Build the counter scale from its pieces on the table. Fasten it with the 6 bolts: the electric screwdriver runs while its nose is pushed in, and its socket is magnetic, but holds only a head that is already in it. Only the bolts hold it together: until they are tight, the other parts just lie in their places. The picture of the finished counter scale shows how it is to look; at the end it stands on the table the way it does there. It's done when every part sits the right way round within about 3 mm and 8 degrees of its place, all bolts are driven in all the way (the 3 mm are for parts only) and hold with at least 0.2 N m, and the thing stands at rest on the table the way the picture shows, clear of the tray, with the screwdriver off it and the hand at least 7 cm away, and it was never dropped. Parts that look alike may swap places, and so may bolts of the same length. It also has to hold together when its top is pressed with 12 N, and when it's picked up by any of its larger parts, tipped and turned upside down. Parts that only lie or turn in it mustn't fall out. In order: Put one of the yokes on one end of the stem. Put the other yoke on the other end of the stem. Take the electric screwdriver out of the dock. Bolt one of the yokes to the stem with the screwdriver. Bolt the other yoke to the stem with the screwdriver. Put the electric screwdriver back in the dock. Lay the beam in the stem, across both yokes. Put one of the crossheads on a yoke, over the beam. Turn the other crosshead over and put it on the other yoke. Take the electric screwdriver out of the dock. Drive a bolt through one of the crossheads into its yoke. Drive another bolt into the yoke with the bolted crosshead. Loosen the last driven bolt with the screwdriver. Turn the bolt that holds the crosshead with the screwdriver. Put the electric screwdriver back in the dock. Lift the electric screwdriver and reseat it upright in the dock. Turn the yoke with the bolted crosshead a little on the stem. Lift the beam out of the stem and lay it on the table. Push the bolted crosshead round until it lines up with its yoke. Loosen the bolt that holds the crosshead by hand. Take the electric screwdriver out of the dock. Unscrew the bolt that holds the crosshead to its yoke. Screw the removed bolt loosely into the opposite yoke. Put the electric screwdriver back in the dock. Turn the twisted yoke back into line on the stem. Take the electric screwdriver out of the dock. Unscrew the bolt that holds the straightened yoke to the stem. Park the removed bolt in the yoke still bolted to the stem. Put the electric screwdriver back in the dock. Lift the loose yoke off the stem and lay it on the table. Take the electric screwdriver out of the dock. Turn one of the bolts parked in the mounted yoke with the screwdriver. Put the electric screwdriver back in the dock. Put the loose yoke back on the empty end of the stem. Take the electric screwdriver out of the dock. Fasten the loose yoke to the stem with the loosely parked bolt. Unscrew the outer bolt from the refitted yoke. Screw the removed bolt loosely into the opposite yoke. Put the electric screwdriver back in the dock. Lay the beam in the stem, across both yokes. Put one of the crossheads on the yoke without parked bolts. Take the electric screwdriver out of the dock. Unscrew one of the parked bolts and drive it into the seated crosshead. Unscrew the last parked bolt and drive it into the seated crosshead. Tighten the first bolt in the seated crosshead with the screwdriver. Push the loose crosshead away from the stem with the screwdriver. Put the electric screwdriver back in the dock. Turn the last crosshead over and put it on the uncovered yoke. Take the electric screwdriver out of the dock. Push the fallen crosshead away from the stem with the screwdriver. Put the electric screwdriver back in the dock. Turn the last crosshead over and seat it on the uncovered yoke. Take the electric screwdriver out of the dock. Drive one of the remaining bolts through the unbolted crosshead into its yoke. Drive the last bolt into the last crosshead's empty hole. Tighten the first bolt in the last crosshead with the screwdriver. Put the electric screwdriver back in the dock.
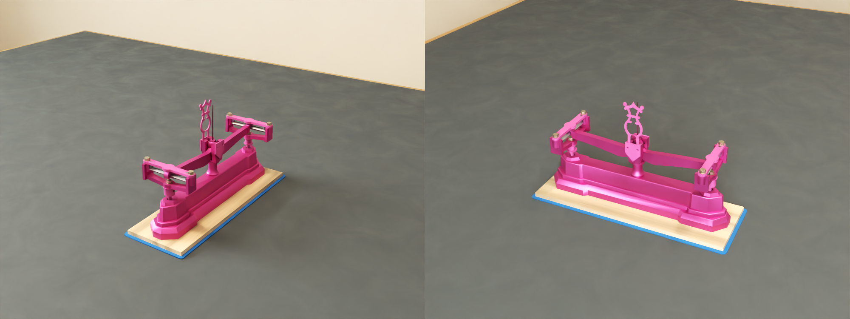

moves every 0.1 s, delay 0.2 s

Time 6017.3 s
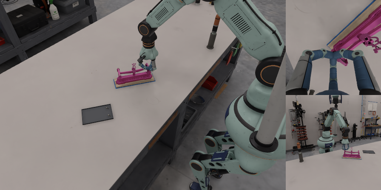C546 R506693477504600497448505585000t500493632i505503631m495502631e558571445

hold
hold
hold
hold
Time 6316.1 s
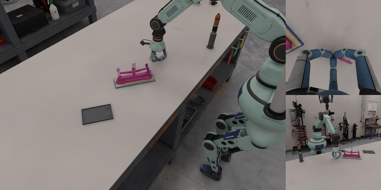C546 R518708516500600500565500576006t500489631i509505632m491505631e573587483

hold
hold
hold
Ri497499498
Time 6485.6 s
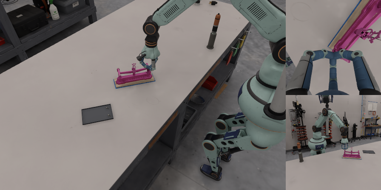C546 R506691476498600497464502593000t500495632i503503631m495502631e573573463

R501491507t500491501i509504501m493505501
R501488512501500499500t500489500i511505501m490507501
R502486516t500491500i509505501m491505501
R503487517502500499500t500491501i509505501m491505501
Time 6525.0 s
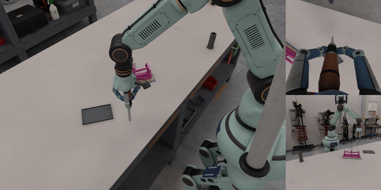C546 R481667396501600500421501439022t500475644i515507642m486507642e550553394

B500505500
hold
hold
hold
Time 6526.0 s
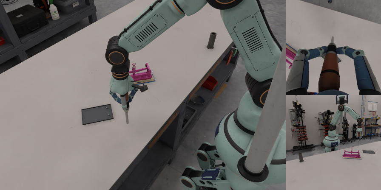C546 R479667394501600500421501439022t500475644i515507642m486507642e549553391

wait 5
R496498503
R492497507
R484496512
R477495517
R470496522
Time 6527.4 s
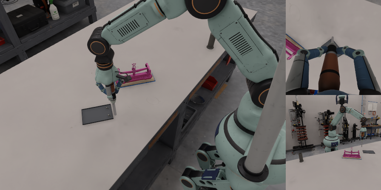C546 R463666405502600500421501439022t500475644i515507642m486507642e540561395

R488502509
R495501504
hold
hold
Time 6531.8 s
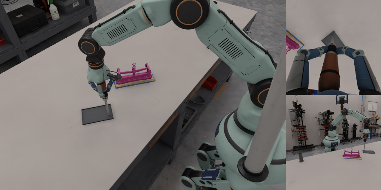C546 R455673412501600500421501439022t500475644i515507642m486507642e531572399

R501505500
R501502500
R501501500
R500501500
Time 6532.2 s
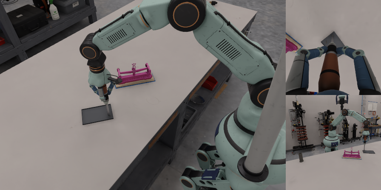C546 R455676412501600500421501439022t500475644i515507642m486507642e530573399

hold
Rt500528484
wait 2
Rt500529483
hold
Rt500529484
Rt500528484
R499500500500502500500
R497500499500506500500
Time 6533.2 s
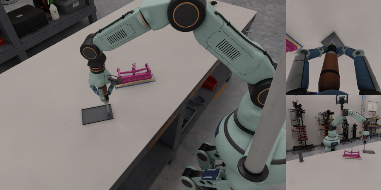C546 R455676412501600500421501439022t500475644i515507642m486507642e530573399

R493500498500516500500
R489500498500526500500
R487500498500532501500m518480483
R487500498500533501500
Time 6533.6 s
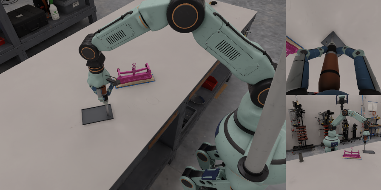C546 R453676411502600500411502454022t500475644i515507642m486507642e528575399

R487499497500534500500
R487500497500534500500
R488499498500533501500
R488499498500533501500
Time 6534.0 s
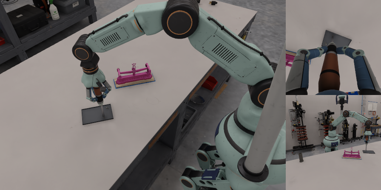C546 R448676410502600500400502497022t500475644i515507642m486507642e526579398

R488499498500534500500t500529483
R488499498500534500500i486484489
R489499497500534501500t500528484
R489500497500533501500
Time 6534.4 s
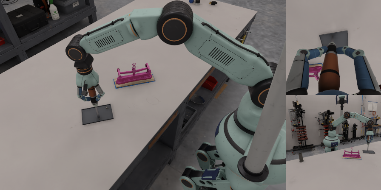C546 R441676409502600500415502553022t500475644i515507642m486507642e522585397

R489500497500533500500
R489501497500533500500t500529484
R489501496500534500500
R489501496500533501500t500528484
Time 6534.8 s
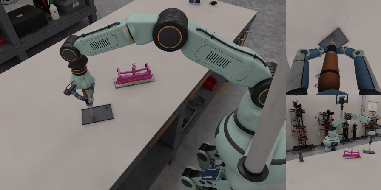C546 R436676408501600499452501588022t500475644i515507642m486507642e519591396

R490500495500528501500
R492500494500522500500
R495500493500513500500t500529484
R498500492
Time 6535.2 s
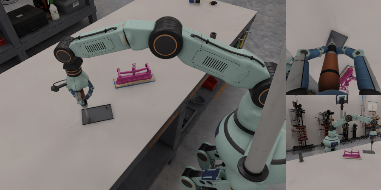C546 R432676406500600499492501600022t500475644i515507642m486507642e517595396

R499500493500501501500
R498500495t500529483
R498500497
R499499498
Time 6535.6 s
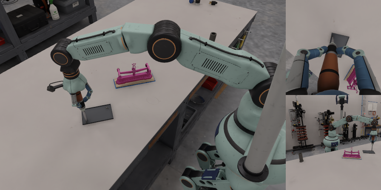C546 R431676403500600500504500600022t500475644i515507642m486507642e516596394

R500496499
R501493501
R502487503499500500500t500528484
R503482504m518480484
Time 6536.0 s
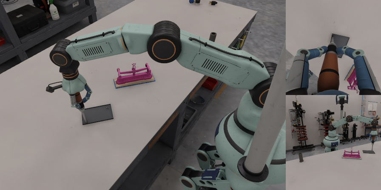C546 R431675402500600500504500600022t500475644i515507642m486507642e516596393

R503482504
R503485503t500529484
R502491501
hold
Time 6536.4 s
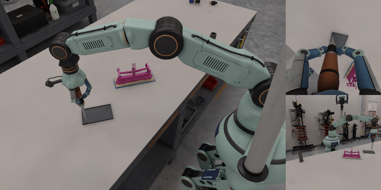C546 R432669404500600499504501600022t500475644i515507642m486507642e518592394

hold
hold
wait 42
R500499500500498500500
R499499500500495500500m517480484
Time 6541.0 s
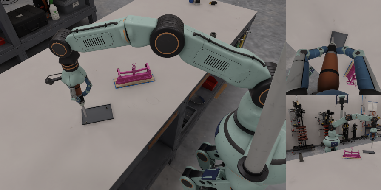C546 R432668404500600499504501600022t500475644i515507642m486507642e518592394

R498499499499492500500
R498499499499490500500
R497499499499489500500
R497498499499490500500
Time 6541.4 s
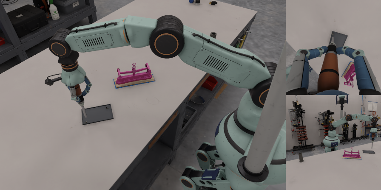C546 R432667403500600498495502600022t500475644i515507642m485507642e517593394

R499499499500493500500
hold
hold
hold
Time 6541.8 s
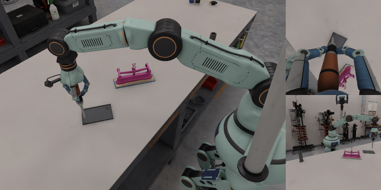C546 R431667403501600498482502598022t500475644i515507642m485507642e516595394

hold
hold
Ri486484488
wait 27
R500502500
R499507501
R499512501
R499515500
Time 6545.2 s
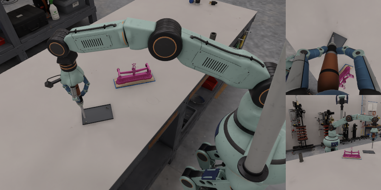C546 R431668403500600498482502598022t500475644i515507642m485507642e516595394

R499513500m518481485
R500509500
R501506500
R501504500t499529483
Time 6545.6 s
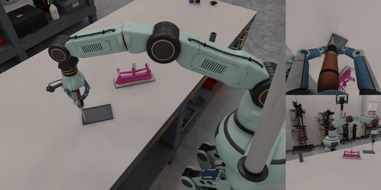C546 R430674403501600498482502598022t500475644i515507642m485507642e515598394

R500502500
R500501500
hold
Rt499528484
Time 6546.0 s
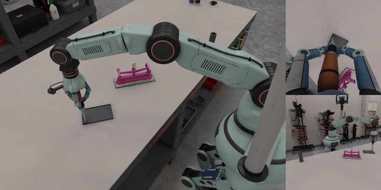C546 R430676403501600498482502598022t500475644i515507642m485507642e515598394

hold
hold
Rt499529483
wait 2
Rt499528484
R500501500499503500500
R501501500499507500500
R501500499500513500500t499529483
R501500498500518500500
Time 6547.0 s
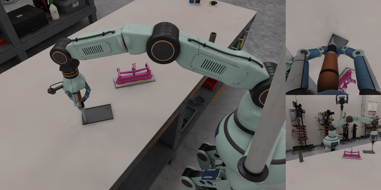C546 R430676403500600497486503599022t500475644i515507642m486507642e515598395

R499500497500515500500
R498500497500507500500t499528484
R498500497
R499499497t499529483
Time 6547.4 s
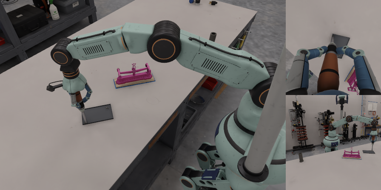C546 R430676402500600497507503600022t500475644i515507642m486507642e515597394

R499497499t499530482
R500495500
R501490502t499528484
R503483504
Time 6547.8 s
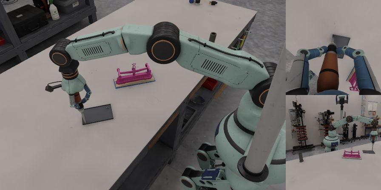C546 R430676402500600498507502600022t500475644i515507642m486507642e515597394

R503481504
R503484503t499529483
R502490502
hold
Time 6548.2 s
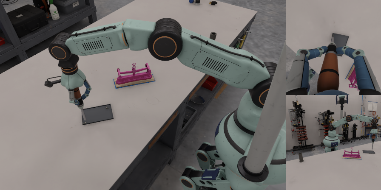C546 R431669403500600497507503600022t500475644i515507642m486507642e517594394

hold
hold
hold
hold
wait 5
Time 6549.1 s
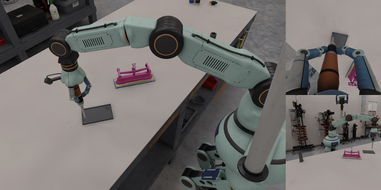C546 R431668403500600497507503600022t500475644i515507642m486507642e517593394

hold
Rm518480484
hold
hold
Rt499528484
hold
hold
Rt499529483
hold
hold
hold
Rt499528484
hold
hold
Rt499529483
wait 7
R501497502498501501500
R503494507495501502500
R506490515489502503500t499528484
R509487523482504505500
R514487530477506508500
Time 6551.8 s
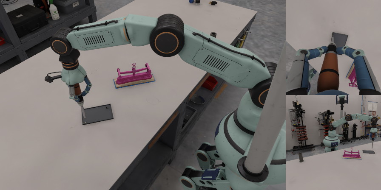C546 R432666405498600492508508599022t500475644i515507642m486507642e519590399

R518490533473507510500i485485488
R520497532471509510500
R522507531471512510500m518481484
R523516526472514510500
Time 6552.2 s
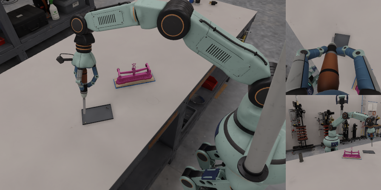C546 R437662415486592463513539591022t500475644i515507642m485507642e526585410

R525524521472516509500t499529483
R527532515474519507500
R528538508476521506500
R527542500478522504500
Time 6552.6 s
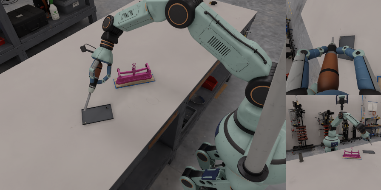C546 R447669427460562432523578558022t500475644i515507642m485507642e535586429

R526544495480524502500
R523542491484523501500
R520537488488521500500
R516530488492516499500
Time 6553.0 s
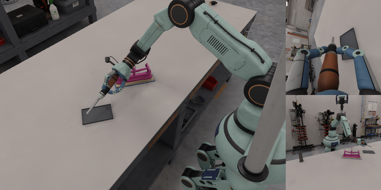C546 R458687426434537435532592520022t500475644i515507642m485507642e536593436

R511520491495511499500
R505510495498506499500
R502504498
hold
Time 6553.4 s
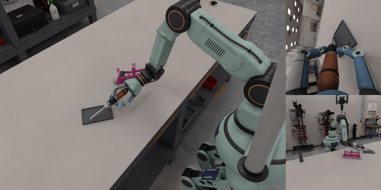C546 R464699422421532448535593503022t500475644i515507642m485507642e535597436

R500499500500500500500
hold
hold
hold
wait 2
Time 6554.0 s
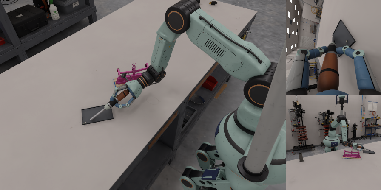C546 R464699422421532448536593502022t500475644i515507642m485507642e535597436

hold
hold
hold
hold
hold
hold
hold
Rm519481484
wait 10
Ri484485488
hold
hold
hold
hold
hold
hold
hold
R498501500
R496503499
R494503496
R493503495
R493502495
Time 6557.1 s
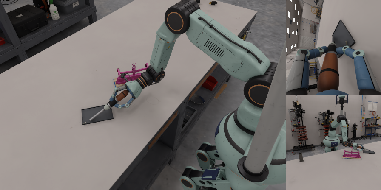C546 R463700422421532448536593502022t500475644i515507642m485507642e534598436

R494501495
R495500497
R496500498t499528484
R496500499502499501500
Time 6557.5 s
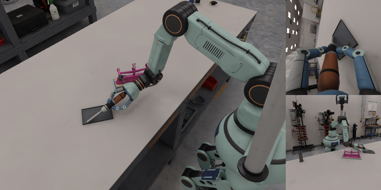C546 R460701420420532448536593502022t500475644i515507642m486507642e532599435

R496500499506498504500
R497500499513494509500
R497500499521491513500t499529483
R497500500526489516500
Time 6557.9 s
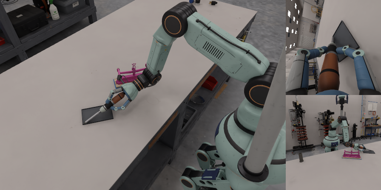C546 R458701420420531449531595509022t500475644i515508642m485507642e532600434

R497500500527488517500t499528484
R497500500528487518500
R497500500528487519500i484484488
R497499499528487518500
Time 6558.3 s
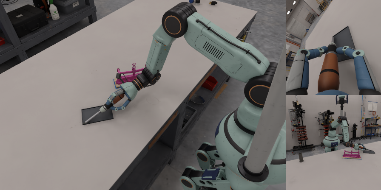C546 R458701420421532447503588548022t500475644i515508642m485507642e532600434

R497499499528488518500
R497499499528488518500
R497499499528487518500
R497499498528487518500m520481483
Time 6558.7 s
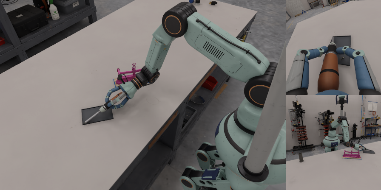C546 R457700420422532446475562574022t500475644i515508642m485507642e532600434

R497499498528487518500
R497499498529487518500
R497498498529487518500
R497498498528487518500
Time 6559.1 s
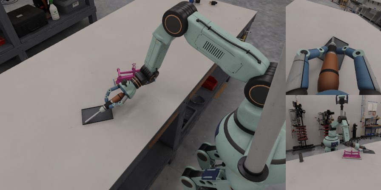C546 R457700421423534446448518584022t500475644i515508642m485507642e532599434

R497499498528487518500
R498499497528487518500
R499499497528487518500
R499499498526488517500t499528484i484484487
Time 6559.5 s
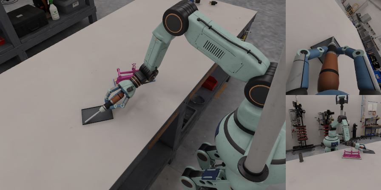C546 R456699420424535446435461566022t500475644i515508642m485507642e532597433

R499498498523490515500t499528484
R500497500516493509500m520482483
R502496502508496504500t499527485
R504493505t499527485
